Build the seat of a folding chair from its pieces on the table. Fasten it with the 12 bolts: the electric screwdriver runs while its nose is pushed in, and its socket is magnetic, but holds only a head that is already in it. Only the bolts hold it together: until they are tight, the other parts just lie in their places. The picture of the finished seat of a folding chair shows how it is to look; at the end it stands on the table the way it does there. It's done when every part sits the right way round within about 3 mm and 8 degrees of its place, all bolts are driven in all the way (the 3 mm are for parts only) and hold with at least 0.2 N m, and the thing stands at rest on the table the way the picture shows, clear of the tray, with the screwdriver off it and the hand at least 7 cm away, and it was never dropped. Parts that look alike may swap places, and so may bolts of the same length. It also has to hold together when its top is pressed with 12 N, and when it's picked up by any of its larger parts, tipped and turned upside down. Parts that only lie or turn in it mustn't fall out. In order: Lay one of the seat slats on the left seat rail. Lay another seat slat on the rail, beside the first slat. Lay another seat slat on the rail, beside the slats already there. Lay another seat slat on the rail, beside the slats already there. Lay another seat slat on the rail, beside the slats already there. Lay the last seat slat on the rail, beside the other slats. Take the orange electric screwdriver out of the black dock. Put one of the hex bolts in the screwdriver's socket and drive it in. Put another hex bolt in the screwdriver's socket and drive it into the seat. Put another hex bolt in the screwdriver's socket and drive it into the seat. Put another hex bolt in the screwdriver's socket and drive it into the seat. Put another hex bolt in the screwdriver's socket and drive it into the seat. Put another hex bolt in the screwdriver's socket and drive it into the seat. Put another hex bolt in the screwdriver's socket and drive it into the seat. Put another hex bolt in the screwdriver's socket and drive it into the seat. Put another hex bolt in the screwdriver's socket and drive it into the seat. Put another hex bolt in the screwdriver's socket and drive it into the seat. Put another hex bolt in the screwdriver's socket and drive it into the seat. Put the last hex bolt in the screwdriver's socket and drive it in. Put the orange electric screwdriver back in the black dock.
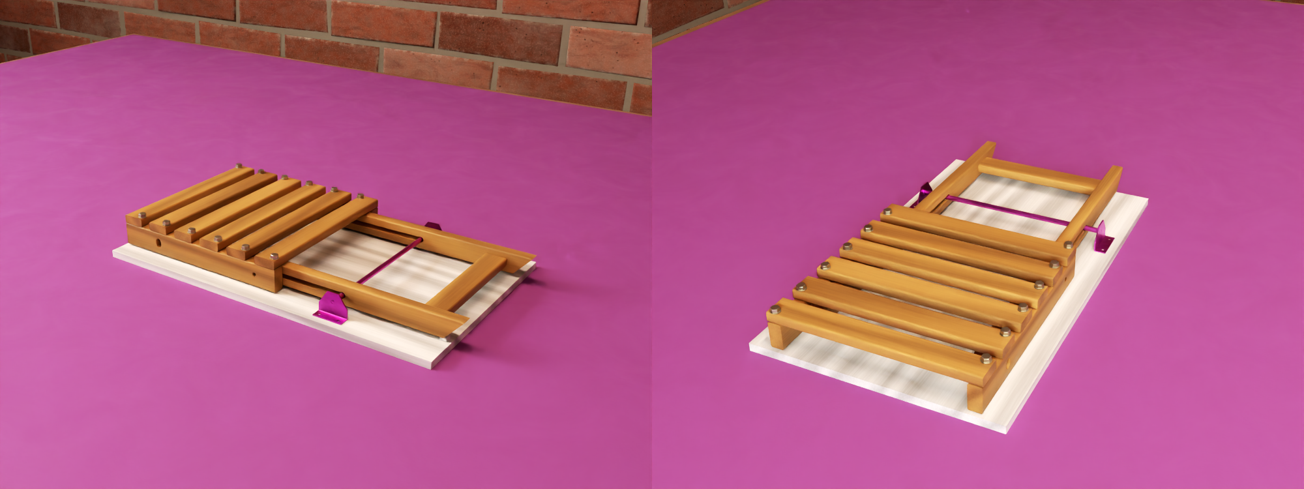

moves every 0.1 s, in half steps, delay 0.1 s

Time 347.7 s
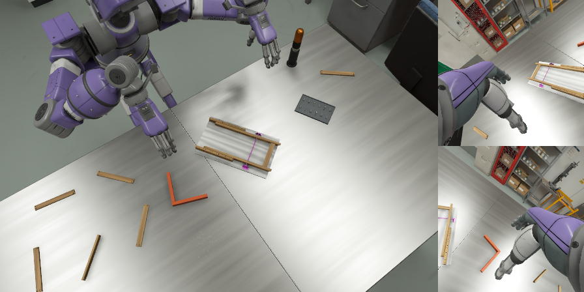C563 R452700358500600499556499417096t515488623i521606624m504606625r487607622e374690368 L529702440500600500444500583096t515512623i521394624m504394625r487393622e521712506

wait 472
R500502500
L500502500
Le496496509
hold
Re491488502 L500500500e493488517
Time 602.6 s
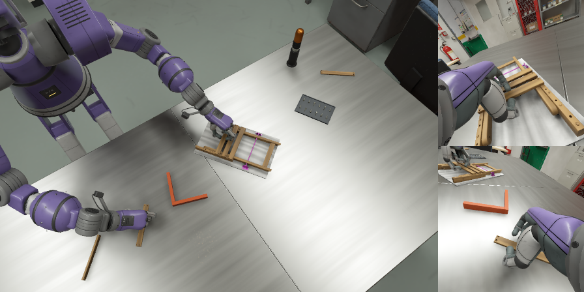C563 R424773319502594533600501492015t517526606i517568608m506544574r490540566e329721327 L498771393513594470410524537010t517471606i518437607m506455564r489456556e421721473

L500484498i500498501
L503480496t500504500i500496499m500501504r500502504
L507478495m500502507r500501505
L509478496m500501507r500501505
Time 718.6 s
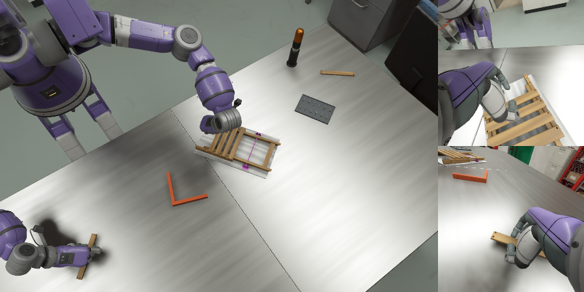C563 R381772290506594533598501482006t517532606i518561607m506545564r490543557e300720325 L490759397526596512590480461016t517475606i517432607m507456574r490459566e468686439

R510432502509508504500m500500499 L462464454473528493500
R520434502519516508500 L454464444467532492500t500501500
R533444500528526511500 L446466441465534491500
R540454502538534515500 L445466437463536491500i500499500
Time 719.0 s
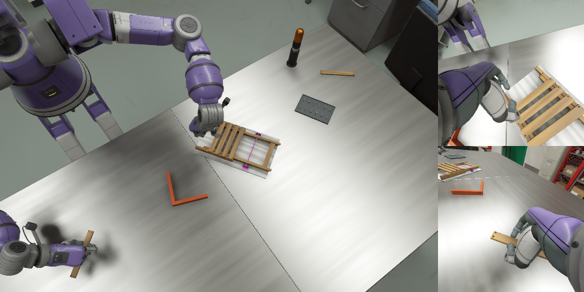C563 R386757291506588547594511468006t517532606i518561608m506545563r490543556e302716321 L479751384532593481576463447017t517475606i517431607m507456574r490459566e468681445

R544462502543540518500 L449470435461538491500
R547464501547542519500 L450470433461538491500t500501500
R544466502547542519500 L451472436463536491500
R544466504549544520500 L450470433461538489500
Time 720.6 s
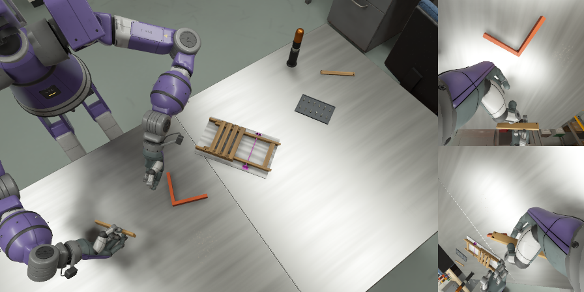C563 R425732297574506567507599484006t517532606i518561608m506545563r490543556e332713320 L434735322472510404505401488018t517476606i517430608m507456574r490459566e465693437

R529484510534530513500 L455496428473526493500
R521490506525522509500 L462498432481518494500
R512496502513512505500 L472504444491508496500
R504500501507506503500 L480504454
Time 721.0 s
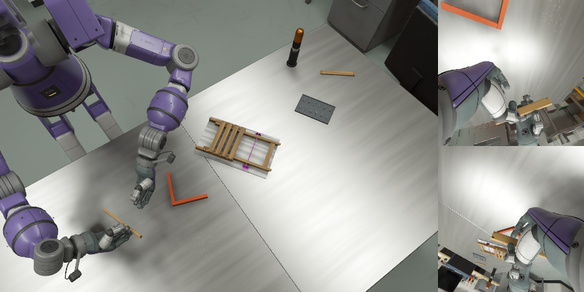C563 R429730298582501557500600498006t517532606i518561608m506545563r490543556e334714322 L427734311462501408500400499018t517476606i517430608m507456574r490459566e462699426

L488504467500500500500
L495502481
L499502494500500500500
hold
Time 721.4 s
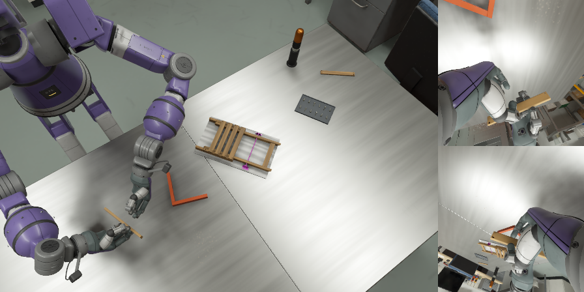C563 R429730298583501556499600500006t517532606i518561608m506545563r490543556e334714322 L425734306462500408500400500018t517476606i517430608m507456574r490459566e461701421

hold
L500500500
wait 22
Rt502509496
hold
hold
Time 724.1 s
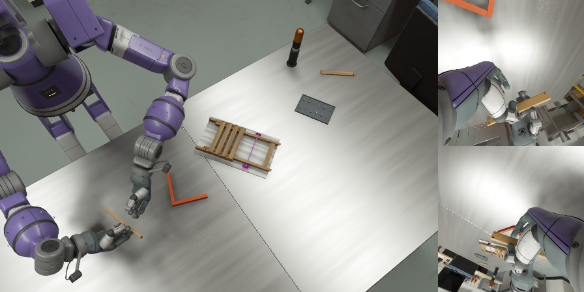C563 R429730298583501556499600500006t517532606i518561608m506545563r490543556e334714322 L425735306462500408500400499018t517476606i517430608m507456574r490459566e461701421

Rt501509496
hold
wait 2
L496496497
L491488492498498500500
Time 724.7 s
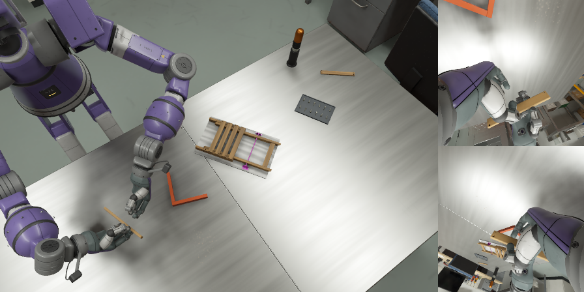C563 R429730298583501556499600500006t518532606i518561608m506545563r490543556e334714322 L425734306462501408500400499018t517476606i517430608m507456574r490459566e461701421

L486478487496496499500
L480474486496496499500e497504485
L481478482496496499500
L486488479
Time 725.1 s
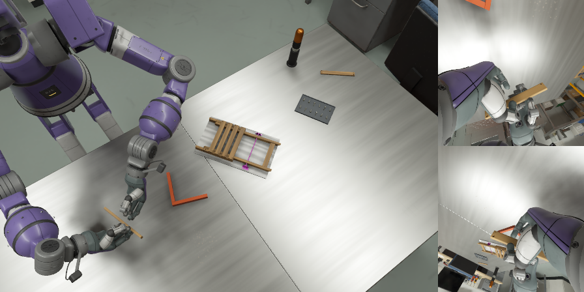C563 R429730298583501556499600500006t518532606i518561608m506545563r490543556e334715322 L422730303464498407500400502018t517476606i517430608m507456574r490459566e460702418

R500498500 L492496478
Rt500509496 L495498483
L498500489
hold
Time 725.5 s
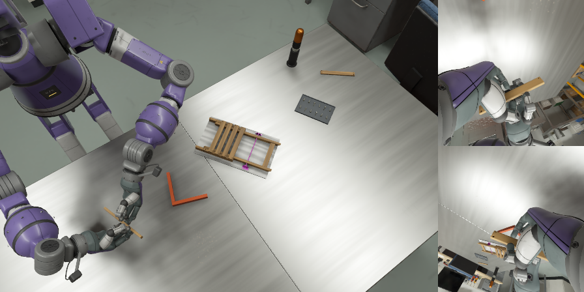C563 R429730298583501556499600500006t517532606i518561608m506545563r490543556e334715322 L421729299464498407500400502018t517476606i517430608m507456574r490459566e459703415

hold
hold
Lt500495500i500504500
Lt500498499i500502499r500500499
Lt500497499i500503499m500500497r500500497
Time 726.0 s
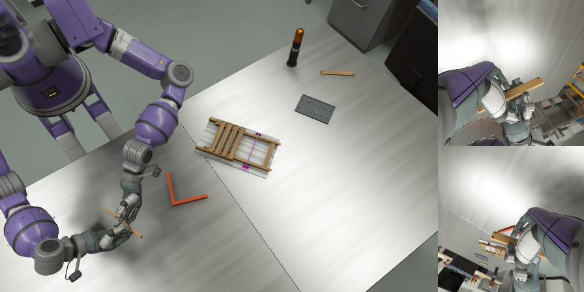C563 R429730298583501556499600500006t517532606i518561608m506545563r490543556e334715322 L421729299464498407500400502014t517474606i517432607m507456574r490459566e459703415

Lt500498499i500502499
Lt500498500m500500497r500500497
Lt500498500i500502500m500500497r500500497
Lt500498500i500502500m500500497r500500497
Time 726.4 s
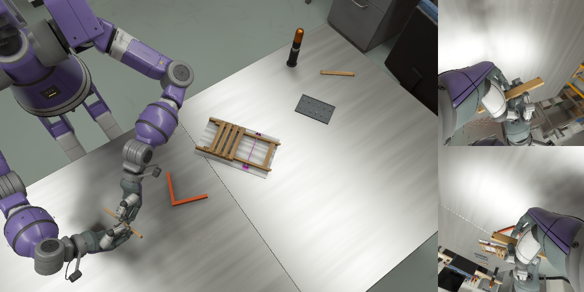C563 R429730298583501556499600500006t517532606i518561608m506545563r490543556e334715322 L421729299464498407500400502011t517472605i518434606m507456570r490459563e459703415

Li500502500m500500497r500500497
Lt500498500i500502500m500500497r500499498
Li500502500
Lt500498500i500502500r500499499
Li500503500
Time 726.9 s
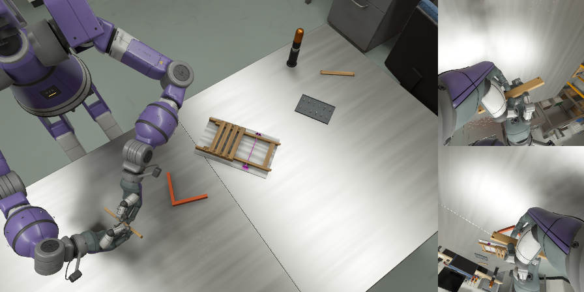C563 R429730298583501556499600500006t517532607i518561608m506545563r490543556e334715322 L421729299464498407500400502007t517468605i518437607m507456566r490458559e459703415

Lt501498500
hold
Lt500497499i500503499
hold
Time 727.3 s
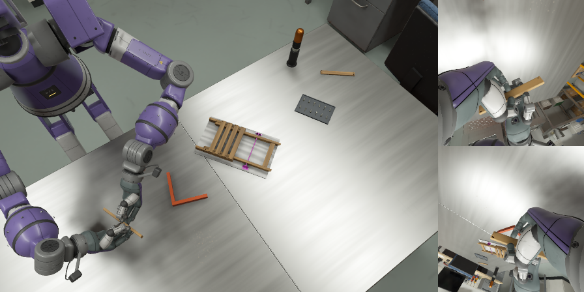C563 R429730298583501556499600500006t517532607i518561608m506545563r490543556e334715322 L421729299464498407500400502005t517467606i518438607m507456566r490458558e459703415

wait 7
Li501504499
hold
hold
hold
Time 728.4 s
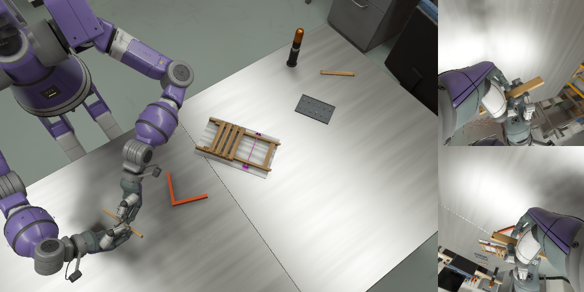C563 R429730298583501556499600500006t517532607i518561608m506545563r490543556e334715322 L421729299464498407500400502005t517467606i518438608m507456566r490458558e459703415

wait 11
Ri502492496
hold
hold
Rt501510495
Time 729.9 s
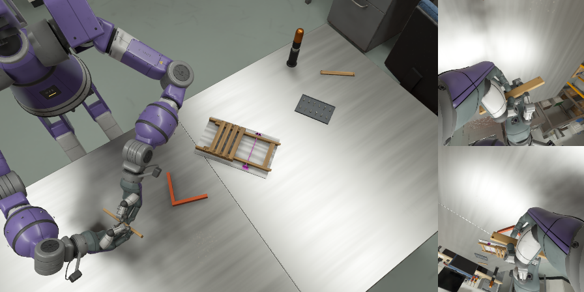C563 R429730298583501556499600500006t517532607i519561608m506545563r490543556e334715322 L421729299464498407500400502005t517467606i518438608m507456566r490458558e459703415

hold
hold
hold
hold
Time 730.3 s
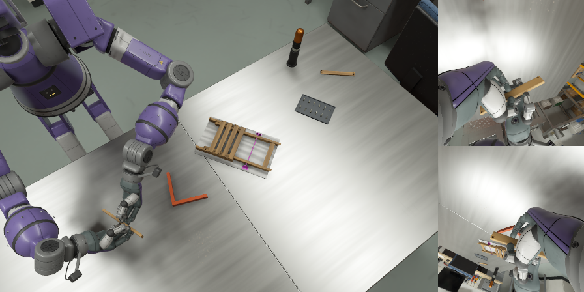C563 R429730298583501556499600500006t518532606i519561608m506545563r490543556e334715322 L421729299464498407500400502005t517467606i518438608m507456566r490458558e459703415

hold
hold
hold
Li500504498
hold
hold
Lt500498499
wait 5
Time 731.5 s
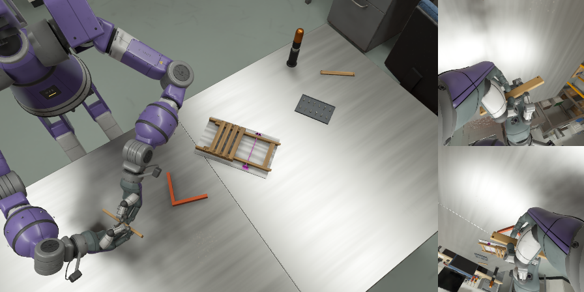C563 R429730298583501556499600500006t518532606i519561608m506545563r490543556e334715322 L421729299464498407500400502005t517468606i518438608m507456566r490458558e459703415

hold
hold
hold
hold
hold
hold
hold
hold
hold
hold
hold
hold
hold
Lt500498500
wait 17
Ri501493497 Lt500497499
Ri500493497 Lt500494497i501507496
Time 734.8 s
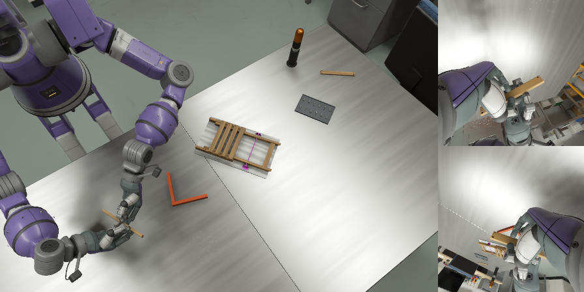C563 R429730298583501556499600500006t518532606i519561608m506545563r490543556e334715322 L421729299464498407500400502005t517468606i518438608m507456566r490458558e459703415

Rt500507497i500495498 Lt500492496i501508495m500499498r500499499
Rt500503499i500498499 Lr500499498
Rt500499500i501500500 Li502509496m500499498
Ri501501500
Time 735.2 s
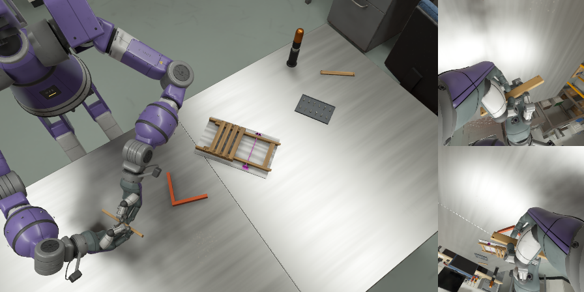C563 R429730298583501556499600500006t517532607i518561608m506545563r490543556e334715322 L421729299464498407500400502006t517468606i518438607m507455564r490457557e459703415

Rt500498500i500502500 Lm500500499r500500499
hold
Rt500498500i500502500
R494502497t500495501i500504500
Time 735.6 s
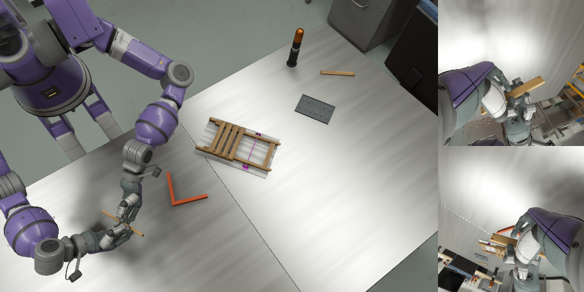C563 R429730298583501556499600500010t518530607i518563608m506545563r490543556e334715322 L421729299464498407500400502006t517468606i519438608m507455563r490457556e459703415

R489502492t500497500i500502500 Lt501491496
R475502481t500496500i499504500m500499504r500499503
R461500472t500499499m500500506r500498506e472494487
R446500463498502502500m500500506r500497507 L502500502
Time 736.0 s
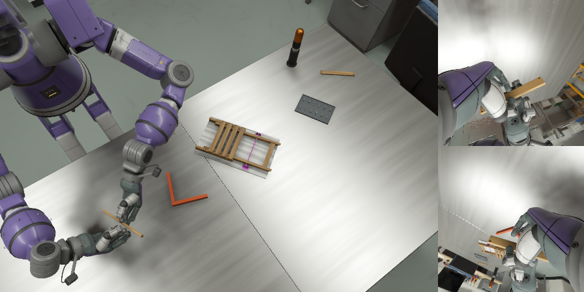C563 R424730295583501556499600500016t518525607i518568608m506544567r490542559e331714321 L421729299464498407500400503006t517468607i519439608m507455563r490457556e459703415

R438498460495504503500m500500506r500499505 L503502507504498501500
R442498463491510506500m500499505r500500504 L510504522509492504500
R455496469486516510500 L519502538515484505500
R471496482477522512500r500500502 L531506561523474506500i501508496
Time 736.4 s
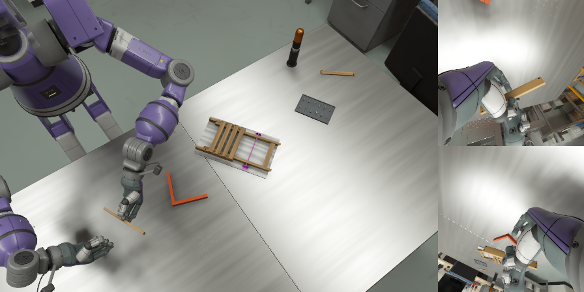C563 R412730286587510548493599492016t518525606i518568608m506544573r490541565e322715319 L424730305472505404502400495006t517468607i519439608m507455563r490457556e459702418

R485494495471528511500i499500500m500500501 L542510577531468510500
R487494504466530506500 L552508591536462513500e520470555
R483494505464530497500 L557506596538460513500
R473492503464526485500 L559502595540458514500
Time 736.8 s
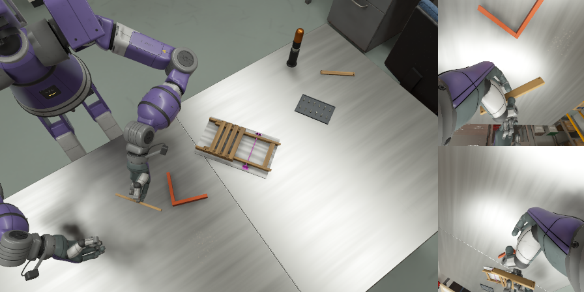C563 R410729285594521528487595473016t518525606i517568608m506544574r490541566e312719323 L434732321493524403513404475006t517468607i518439608m507455563r490457556e463697429

R463490501468518476500 L556506592540460514500
R448488494473508468500 L556506590540460514500
R437486486480498466500 L556512590542458514500
R429484476491488470500 L558516592542458514500
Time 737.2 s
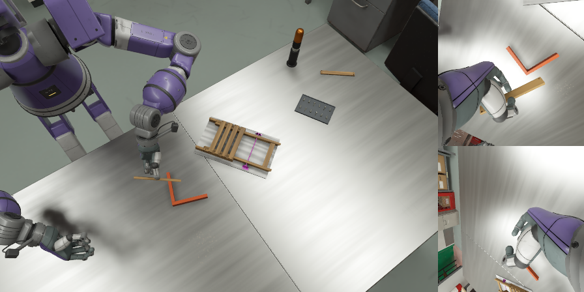C563 R400726284598506518503589455016t518525606i517568608m506544574r490541566e297725333 L446734341516551416532416455006t517468607i518439608m507455563r490457556e466690437

R431478469503480476500 L558520590540460514500
R434476463517474487500 L560524591540460514500
R440476460525472499500 L559528588538460513500e505474525
R451474460531470510500 L559532588539460511500
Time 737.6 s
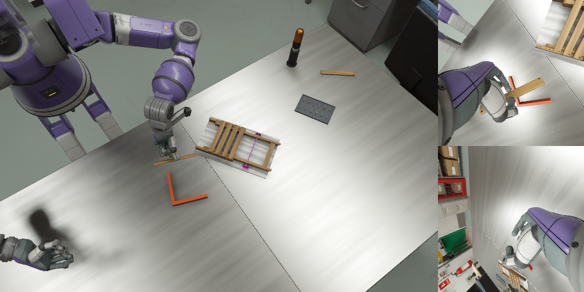C563 R386721278594494534519592465016t518525606i517568608m506544574r490541566e291720329 L459740360531573440553434447006t517468607i518439608m507455563r490457556e467685444

R460476462533470520500 L557536586539460511500
R470476464532472524500 L556536582538462513500
R476480465531476528500 L558538582540462514500
R483484470524480525500 L558540580538460513500
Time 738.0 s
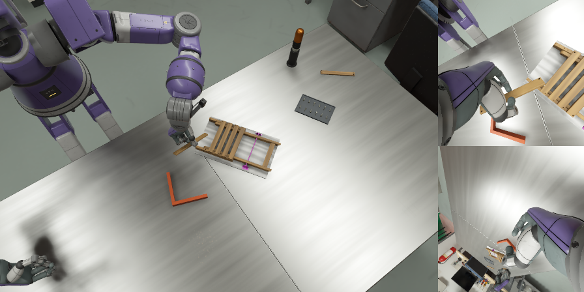C563 R379717271587497550509599490016t518525606i517568608m506544574r490541566e297708314 L471748378536589471572454448006t517468607i518439608m507455563r490457556e467683447

R488490479517486519500 L556544580537462511500
R494496489510492512500 L550546571533468510500
R497496493505496505500 L542546559529472508500
L531548542521480506500
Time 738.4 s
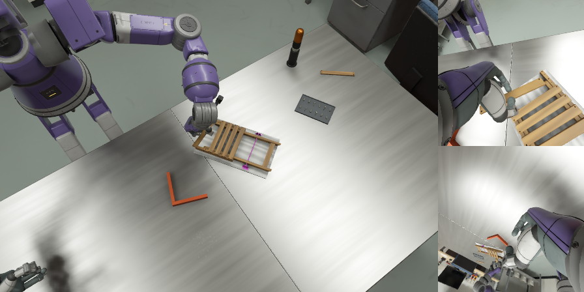C563 R377715268583501556500600500016t518525606i517568608m506544574r490541566e303701308 L481757394532595502586471459006t517468607i518439608m507455563r490457556e466686446

L519548528512488502500
L510542514506494501500
L503532505
L502522498
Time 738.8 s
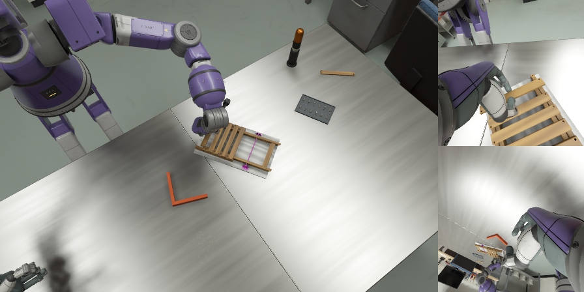C563 R377715268583501556500600500016t518525606i517568608m506544574r490541566e303701308 L484766398530595509589475463006t517468607i518439608m507455563r490457556e466689443

L500514498
hold
hold
L500500500
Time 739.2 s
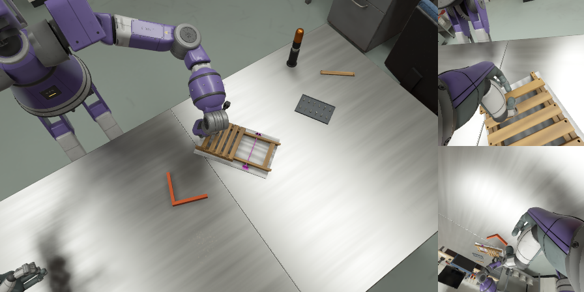C563 R377715268583501556500600500016t518525606i517568608m506544574r490541566e303701308 L484768398531595509589475462006t517468607i518439608m507455563r490457556e465690443

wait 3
Lt501492496i501507497
Li500506497
Lt501493497i500505498
hold
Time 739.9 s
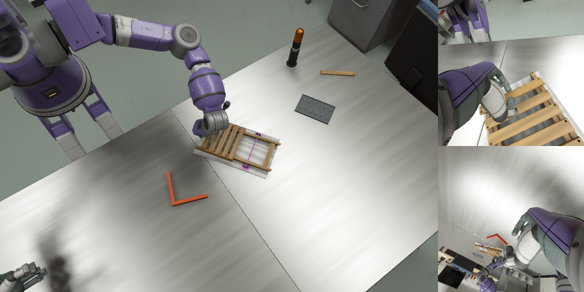C563 R377715268583501556500600500016t518525606i517568608m506544574r490541566e303701308 L484768398531595509589475462006t517468607i518439608m507455563r490457556e465690443

Lt501494497
hold
hold
hold
